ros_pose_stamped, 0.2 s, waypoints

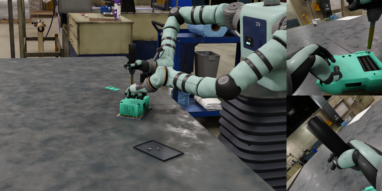R 561 -238 196, 70 72 1, 72 -69 -5, 0, tips 13 49 97, 19 39 103, 3 27 99. L 541 -162 71, -3 -58 -81, -98 19 -10, 5, tips 15 -26 90, 15 -52 92, 5 -36 62. Base. Camera 919 1482 566, -24 -93 -27, -97 24 3
right_pose: {position: {x: 0.5613, y: -0.2379, z: 0.1959}, orientation: {x: -0.653, y: -0.258, z: -0.649, w: 0.293}}
right_gripper: {position: 0.0000}
right_thumb: {thumb_x: 0.0127, thumb_y: 0.0493, thumb_z: 0.0968}
right_index: {index_x: 0.0190, index_y: 0.0385, index_z: 0.1026}
right_middle: {middle_x: 0.0031, middle_y: 0.0269, middle_z: 0.0987}
left_pose: {position: {x: 0.5411, y: -0.1618, z: 0.0713}, orientation: {x: 0.593, y: -0.745, z: 0.230, w: 0.201}}
left_gripper: {position: 0.0053}
left_thumb: {thumb_x: 0.0146, thumb_y: -0.0265, thumb_z: 0.0902}
left_index: {index_x: 0.0152, index_y: -0.0525, index_z: 0.0919}
left_middle: {middle_x: 0.0050, middle_y: -0.0363, middle_z: 0.0623}
base: {forward: 0.0000, left: 0.0000, turn_left: 0.000}

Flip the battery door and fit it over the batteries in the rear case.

right_pose: {position: {x: 0.5525, y: -0.2397, z: 0.2050}, orientation: {x: -0.654, y: -0.259, z: -0.648, w: 0.293}}
right_thumb: {thumb_x: 0.0147, thumb_y: 0.0634, thumb_z: 0.0877}
right_index: {index_x: 0.0153, index_y: 0.0252, index_z: 0.0950}
right_middle: {middle_x: 0.0021, middle_y: 0.0229, middle_z: 0.0957}
left_pose: {position: {x: 0.5406, y: -0.1617, z: 0.0825}, orientation: {x: 0.593, y: -0.745, z: 0.230, w: 0.201}}
left_thumb: {thumb_x: 0.0147, thumb_y: -0.0268, thumb_z: 0.0901}
left_index: {index_x: 0.0150, index_y: -0.0517, index_z: 0.0910}
left_middle: {middle_x: 0.0050, middle_y: -0.0365, middle_z: 0.0618}
base: {forward: 0.0000, left: 0.0001, turn_left: 0.000}
